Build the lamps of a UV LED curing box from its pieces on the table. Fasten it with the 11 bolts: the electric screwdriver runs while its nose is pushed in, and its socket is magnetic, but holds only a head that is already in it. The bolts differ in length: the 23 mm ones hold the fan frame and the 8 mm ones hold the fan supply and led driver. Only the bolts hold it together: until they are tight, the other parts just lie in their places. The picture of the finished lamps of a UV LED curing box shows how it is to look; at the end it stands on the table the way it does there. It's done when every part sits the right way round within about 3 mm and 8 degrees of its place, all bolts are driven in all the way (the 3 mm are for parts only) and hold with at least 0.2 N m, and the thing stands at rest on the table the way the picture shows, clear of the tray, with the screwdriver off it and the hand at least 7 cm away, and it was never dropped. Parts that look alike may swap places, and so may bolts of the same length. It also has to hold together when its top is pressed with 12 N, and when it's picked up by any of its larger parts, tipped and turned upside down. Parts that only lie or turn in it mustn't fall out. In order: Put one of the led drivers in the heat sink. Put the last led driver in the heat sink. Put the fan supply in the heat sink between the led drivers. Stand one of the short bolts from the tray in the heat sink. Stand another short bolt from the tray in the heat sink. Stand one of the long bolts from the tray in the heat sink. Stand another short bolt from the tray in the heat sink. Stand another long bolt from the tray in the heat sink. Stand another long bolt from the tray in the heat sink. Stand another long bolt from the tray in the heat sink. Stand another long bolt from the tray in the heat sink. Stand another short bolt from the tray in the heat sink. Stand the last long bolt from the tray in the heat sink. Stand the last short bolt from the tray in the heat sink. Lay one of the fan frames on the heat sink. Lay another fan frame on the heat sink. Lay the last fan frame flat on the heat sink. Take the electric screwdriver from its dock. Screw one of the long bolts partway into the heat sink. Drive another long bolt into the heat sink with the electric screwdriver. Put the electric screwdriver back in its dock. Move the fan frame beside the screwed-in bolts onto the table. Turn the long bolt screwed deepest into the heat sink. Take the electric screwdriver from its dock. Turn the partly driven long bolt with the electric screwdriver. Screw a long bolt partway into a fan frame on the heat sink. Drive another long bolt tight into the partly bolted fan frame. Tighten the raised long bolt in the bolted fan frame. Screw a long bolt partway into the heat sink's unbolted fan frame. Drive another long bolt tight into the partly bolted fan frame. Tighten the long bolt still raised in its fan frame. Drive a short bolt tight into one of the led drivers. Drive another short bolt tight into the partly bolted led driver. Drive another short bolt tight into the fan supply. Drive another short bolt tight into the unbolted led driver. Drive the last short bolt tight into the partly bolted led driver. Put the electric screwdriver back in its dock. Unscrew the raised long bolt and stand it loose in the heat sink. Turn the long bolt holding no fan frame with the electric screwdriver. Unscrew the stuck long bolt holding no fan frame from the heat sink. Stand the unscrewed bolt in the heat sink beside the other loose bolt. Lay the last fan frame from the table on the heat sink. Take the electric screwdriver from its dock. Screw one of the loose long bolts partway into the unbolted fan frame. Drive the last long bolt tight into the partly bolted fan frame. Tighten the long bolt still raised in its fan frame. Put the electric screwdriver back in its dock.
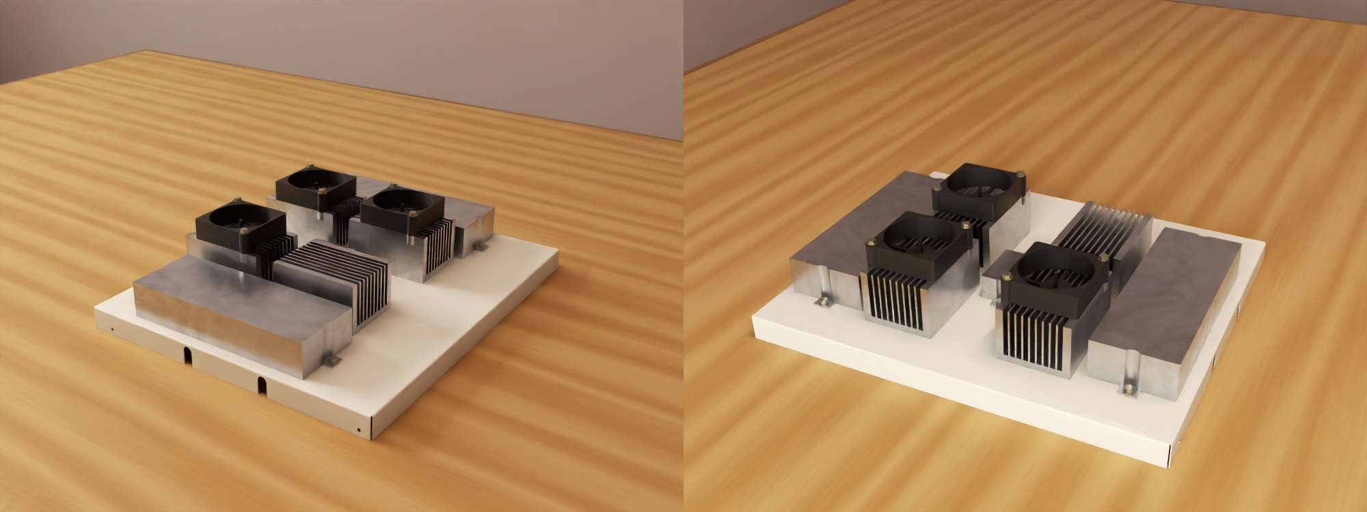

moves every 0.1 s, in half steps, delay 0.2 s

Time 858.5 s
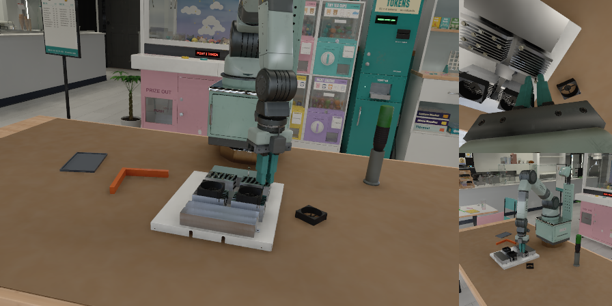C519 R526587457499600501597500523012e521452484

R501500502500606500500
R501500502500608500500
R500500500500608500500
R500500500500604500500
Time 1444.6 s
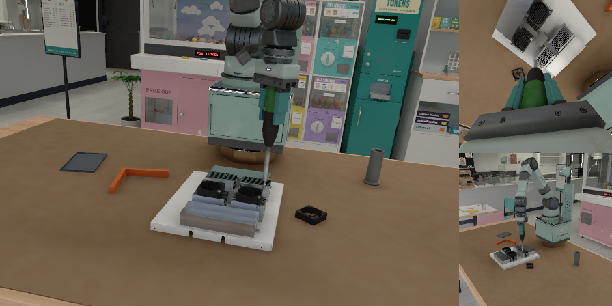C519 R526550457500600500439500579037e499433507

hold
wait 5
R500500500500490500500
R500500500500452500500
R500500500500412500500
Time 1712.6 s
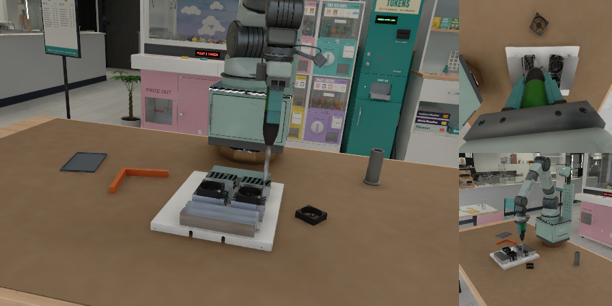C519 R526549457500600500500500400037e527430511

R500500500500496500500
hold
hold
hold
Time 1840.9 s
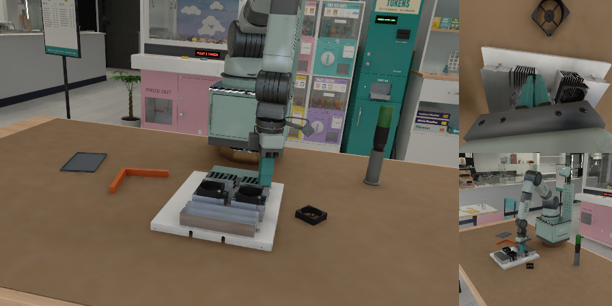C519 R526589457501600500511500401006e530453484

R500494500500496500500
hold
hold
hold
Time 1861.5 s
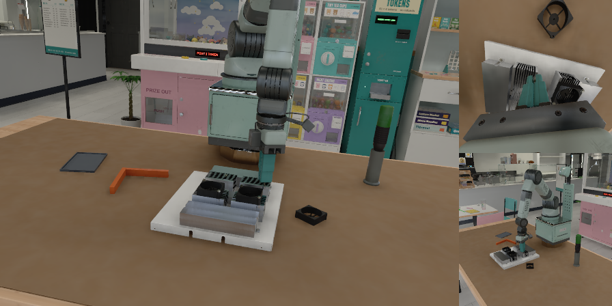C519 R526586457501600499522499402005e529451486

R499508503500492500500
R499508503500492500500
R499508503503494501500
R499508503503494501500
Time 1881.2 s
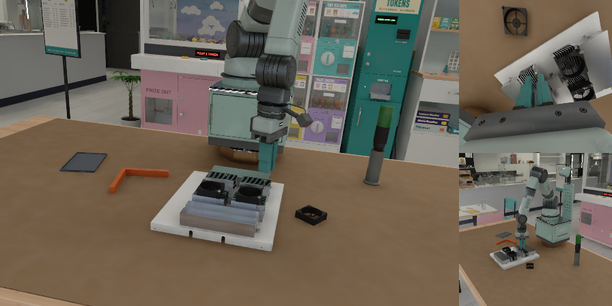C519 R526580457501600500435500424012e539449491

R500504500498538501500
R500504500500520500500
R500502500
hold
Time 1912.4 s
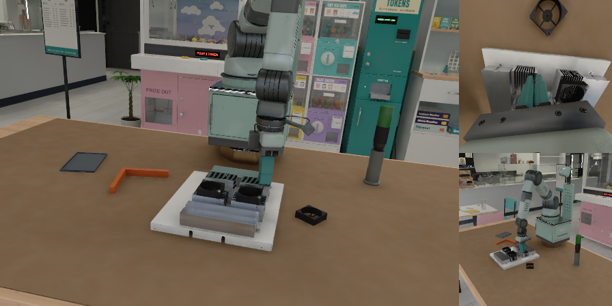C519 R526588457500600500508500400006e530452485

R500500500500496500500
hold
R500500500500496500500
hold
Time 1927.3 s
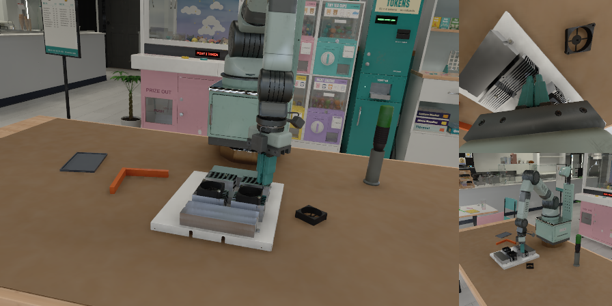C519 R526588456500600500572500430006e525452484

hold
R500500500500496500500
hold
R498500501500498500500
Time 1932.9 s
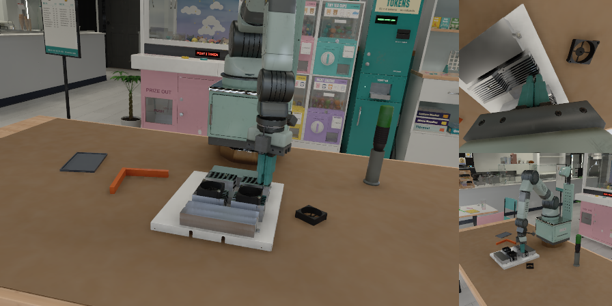C519 R526588456500600500587500451006e523452484

hold
hold
R498500501501498502500
R498500501501496502500
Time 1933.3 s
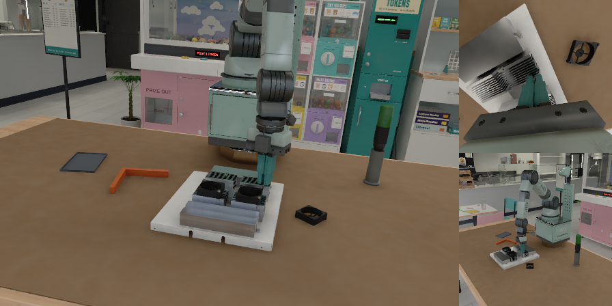C519 R526588456501600500588499453006e522452484

hold
R498500501500496500500
hold
R498500501500498500500
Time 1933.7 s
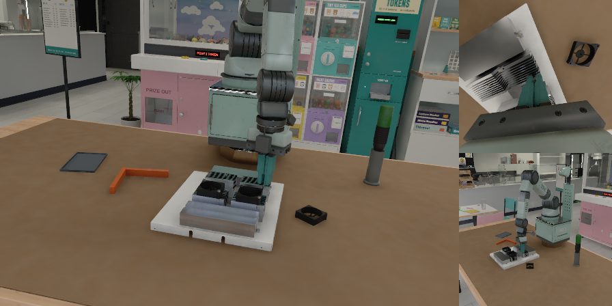C519 R526588456500600500589500455006e523452484

R498500501500498500500
R498500501500496500500
hold
R500500500501498502500
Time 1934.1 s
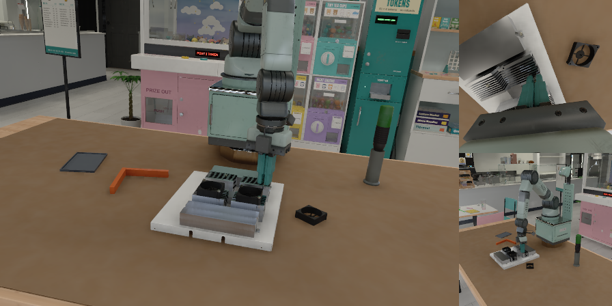C519 R526588456500600500590499456006e522452484

R500500500501496502500
hold
hold
R498500501500498500500
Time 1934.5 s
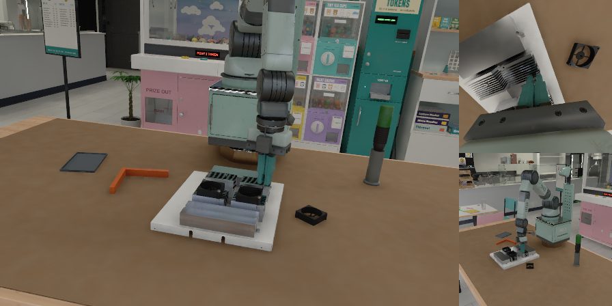C519 R526588456500600500591500459006e523452484

R500500500500496500500
R500500500500496500500
R500500500500496500500
hold
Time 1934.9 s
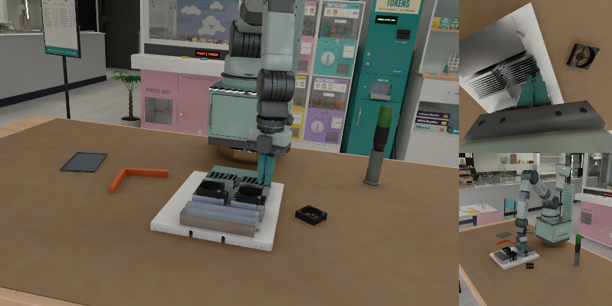C519 R526588456500600500592500460006e522452484

R498500501500498500500
R498500501500496500500
hold
R498500501500496500500
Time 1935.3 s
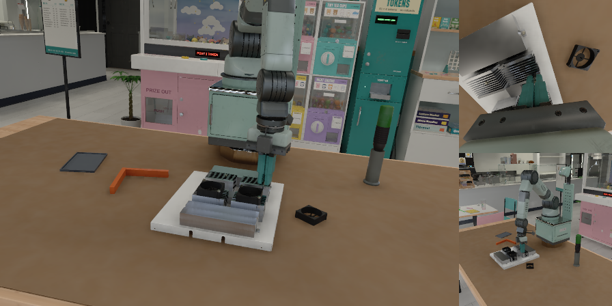C519 R526588456500600500593500462006e522452484

hold
hold
R498500501501498502500
R498500501501496502500
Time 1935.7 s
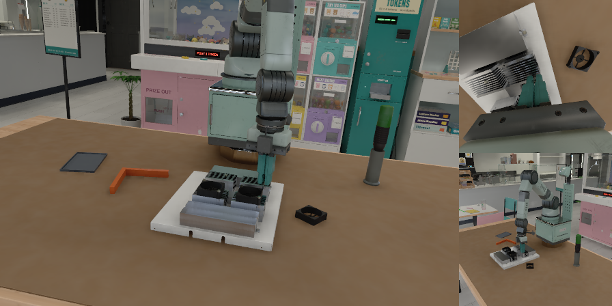C519 R526588456500600500593500464006e522452484

hold
R498500501500496500500
hold
R498500501500496500500
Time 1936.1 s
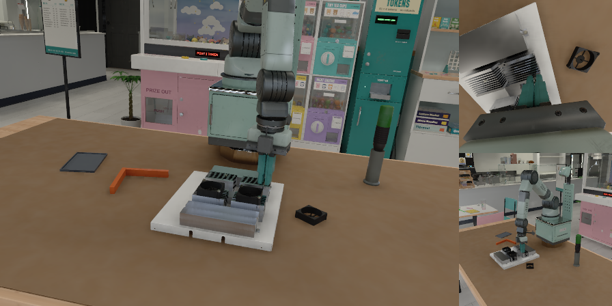C519 R526588456500600500594500466006e522452484

hold
R498500501500496500500
hold
R498500501501498502500
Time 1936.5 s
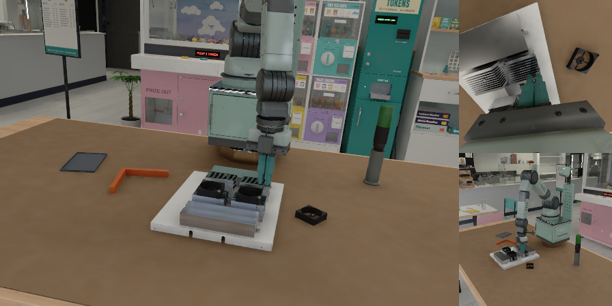C519 R526588456500600500595500468006e521452484

R498500501501498502500
R498500501500496500500
hold
R498500501500498500500
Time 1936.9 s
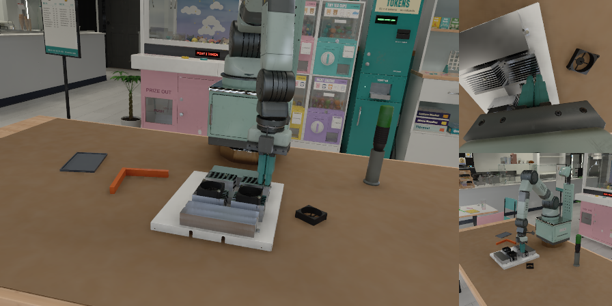C519 R526588456500600500595500470006e521452484

R500500500501496502500
hold
R500500500500496500500
hold
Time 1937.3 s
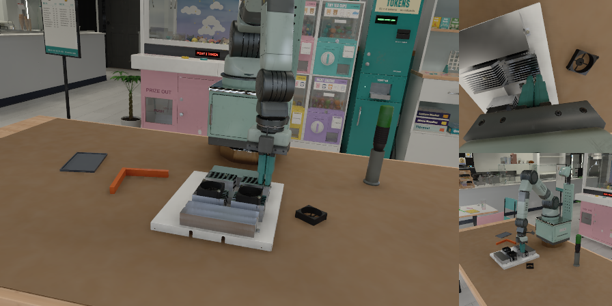C519 R526588456500600500596500472006e522452484

R498500501500498500500
R498500501500496500500
hold
hold
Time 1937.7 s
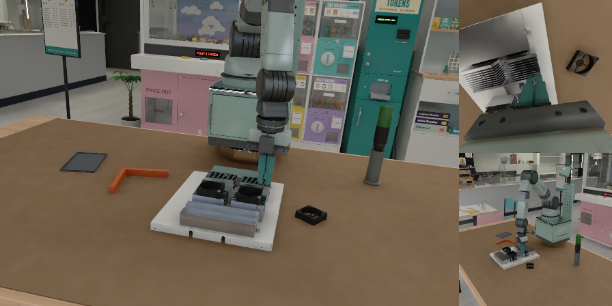C519 R526588456500600500597500474006e521452484

R500500500500498500500
R498500501500496500500
hold
R498500501501496502500
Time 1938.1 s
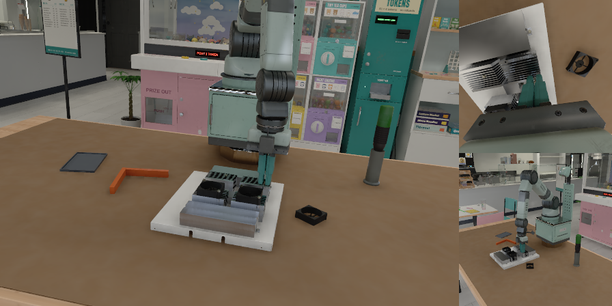C519 R526588456500600500597500476006e521452484

hold
R498500501500496500500
hold
R498500501500496500500
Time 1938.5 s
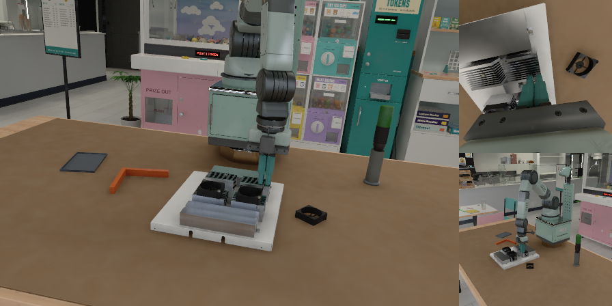C519 R526588456500600500598500478006e521452484

hold
R498500501501496502500
hold
hold
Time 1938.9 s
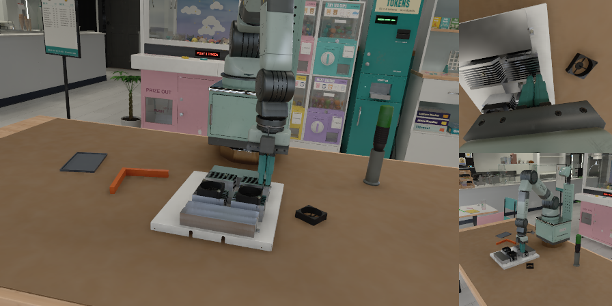C519 R526588456500600500598500480006e521452484

R498500501500498500500
R498500501500496500500
hold
R498500501500496500500
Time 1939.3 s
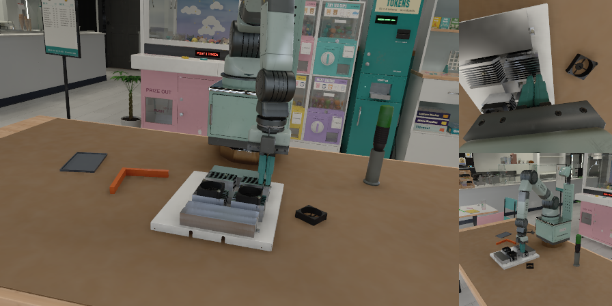C519 R526588456500600500598500482006e521452484

hold
R499500503501496502500
hold
hold
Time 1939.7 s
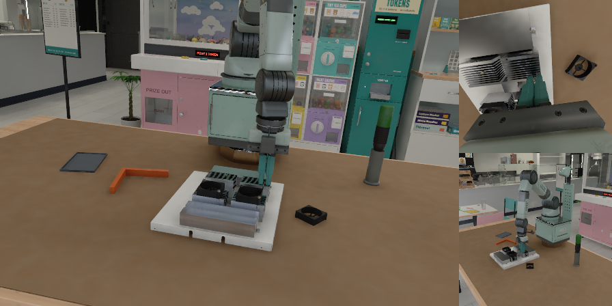C519 R526588456500600499599500484006e521452484

R498500501502496499500
hold
hold
hold
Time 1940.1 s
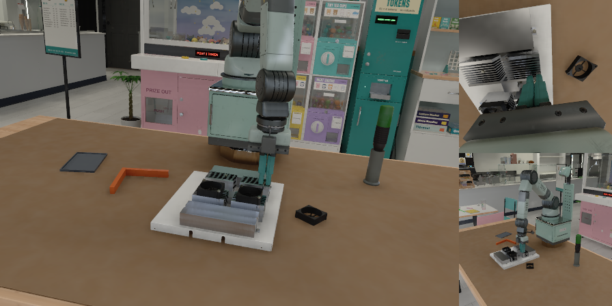C519 R526588456500600500599500487006e520452484

hold
hold
hold
hold
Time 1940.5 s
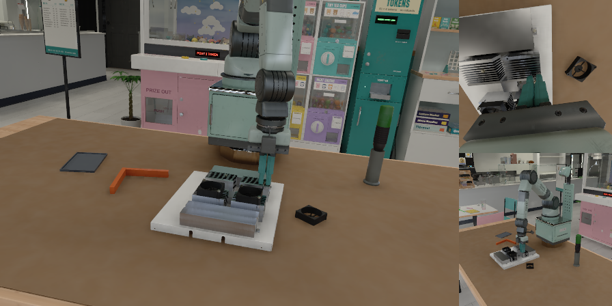C519 R526588456500600500599500487006e520452484

R498500501501498502500
hold
R498500501500496500500
hold
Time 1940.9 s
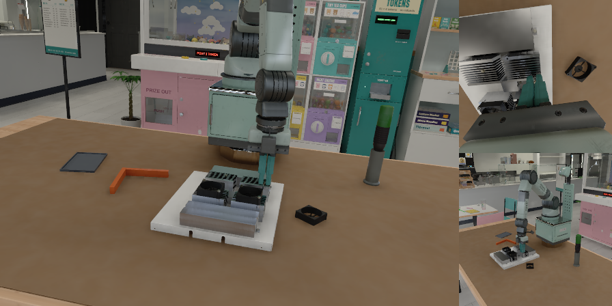C519 R526588456500600500599500488006e520452484

R498500501500496500500
hold
R498500501501498502500
R498500501501498502500
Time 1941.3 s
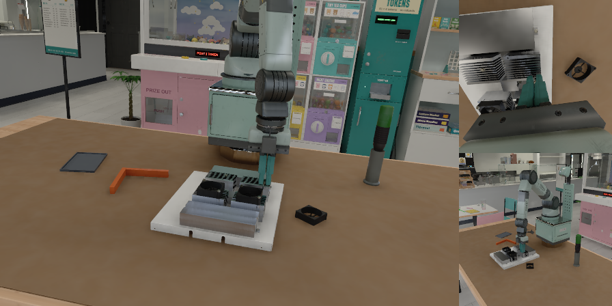C519 R526588456500600500600500490006e520452484

R498500501500496500500
hold
R498502501500498500500
R498502501501496502500
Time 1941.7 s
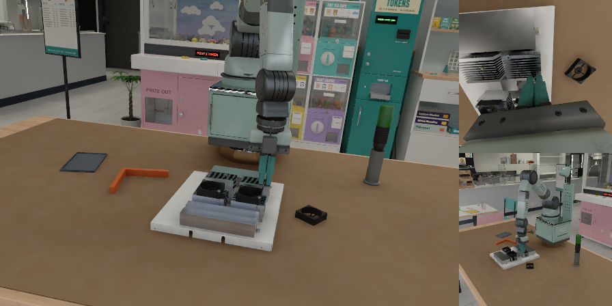C519 R526588456500600500600500492006e520452484

hold
R498500501
R498500501500498500500
R499500503500496500500
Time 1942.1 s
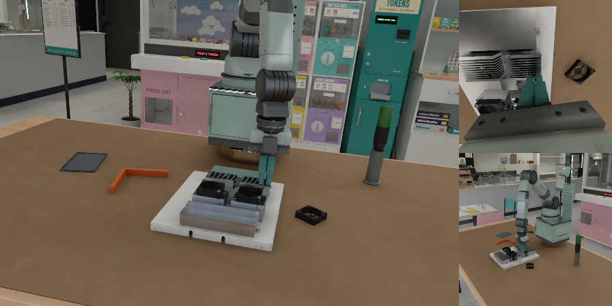C519 R526588456500600500600500494006e520452484

R499500503500496500500
hold
R499500503500498500500
R498500501500496500500
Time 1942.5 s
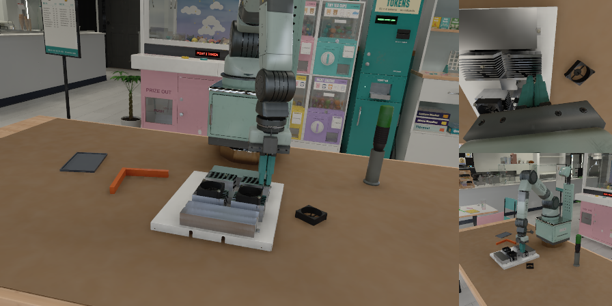C519 R526588456500600500600500496006e520452484

hold
R499502503501498502500
R498502501501496502500
hold
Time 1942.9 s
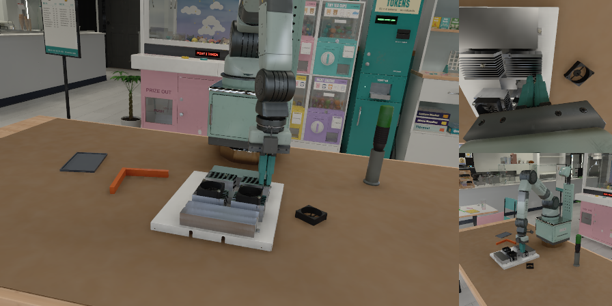C519 R526588456500600500600500498006e520452484

hold
R498502501500498500500
R498500501500496500500
hold
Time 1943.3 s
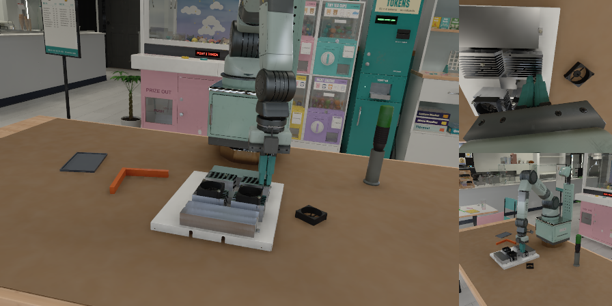C519 R526588456500600500600500500006e520452484

R498500501500498500500
R498500501500496500500
hold
R498502501501496502500
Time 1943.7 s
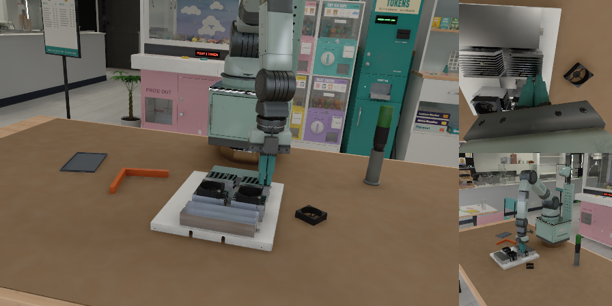C519 R526588456500600500600500502006e519452484

hold
R497502499500498500500
R497502499502498499500
R497502499500496500500
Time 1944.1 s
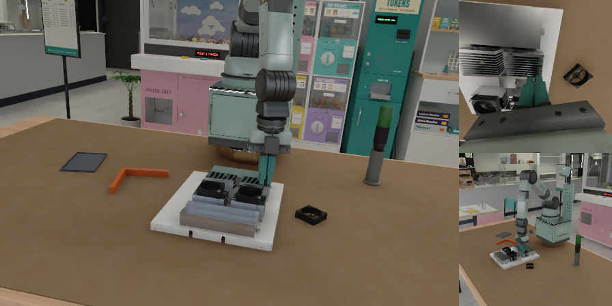C519 R526588457500600500600500505006e519452484

hold
R497502499501498502500
R497502499501498502500
R497502499500496500500
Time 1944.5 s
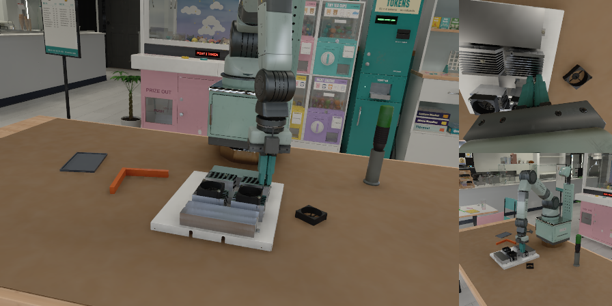C519 R526588456500600500600500507006e519452483

hold
R498500501500498500500
R498500501499498503500
R498500501499496503500
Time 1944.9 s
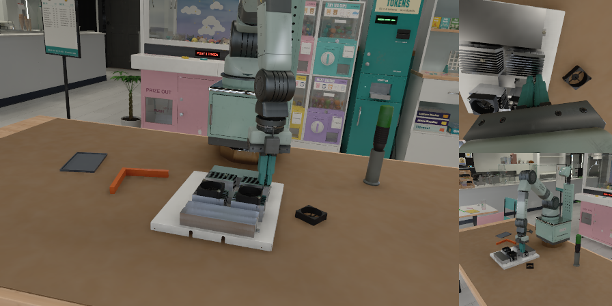C519 R526588456501600500600499508006e518452483

R498500501500496500500
hold
R498500501500498500500
R498500501501496502500
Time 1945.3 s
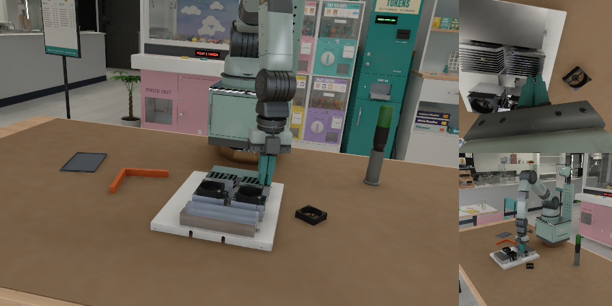C519 R526588457500600500599500511006e518452483

hold
R498500501500498500500
R498500501500496500500
hold
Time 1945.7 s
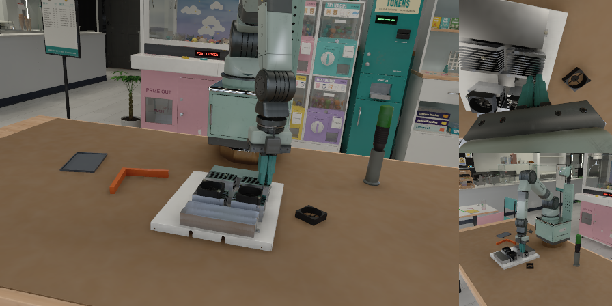C519 R526588457500600500599500513006e518452483

hold
R498500501500496500500
hold
hold
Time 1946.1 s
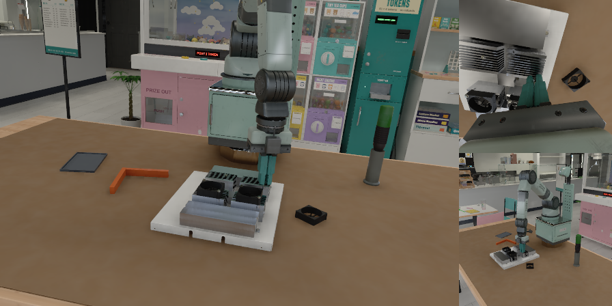C519 R526588457500600500599500514006e518452483

R498500501501498502500
R498500501501496502500
hold
R498500501500496500500
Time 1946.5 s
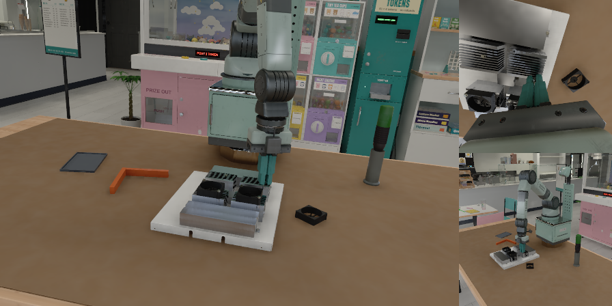C519 R526588457500600500599500517006e518452483

hold
hold
R498500501500498500500
R498500501500496500500
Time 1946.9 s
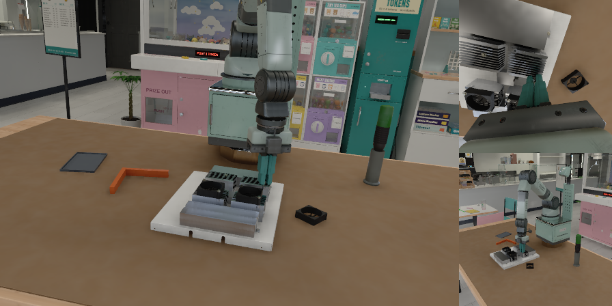C519 R526588457500600500598500519006e518452483

hold
R498500501500496500500
hold
R498500501501496502500
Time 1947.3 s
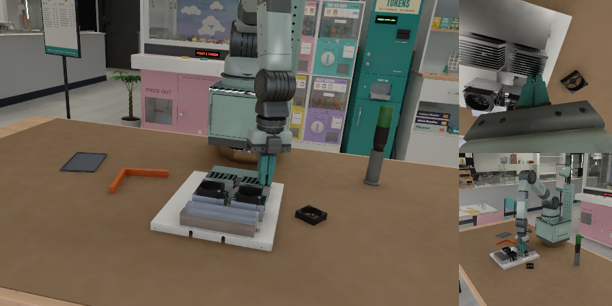C519 R526588457500600500598500521006e517452483

R497500499
R497500499500496500500
hold
R497500499500498500500
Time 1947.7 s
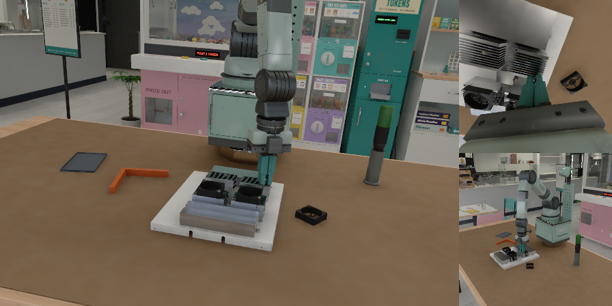C519 R526588457500600500597500523006e517452483

R497500499501498502500
R497500499501496502500
hold
R500500500500496500500
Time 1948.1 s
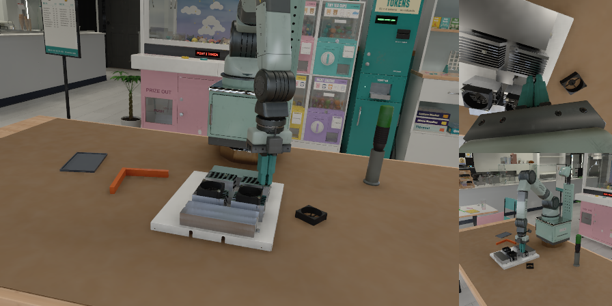C519 R526588457500600500597500525006e517452483

hold
hold
R500500500500498500500
R500500500500496500500
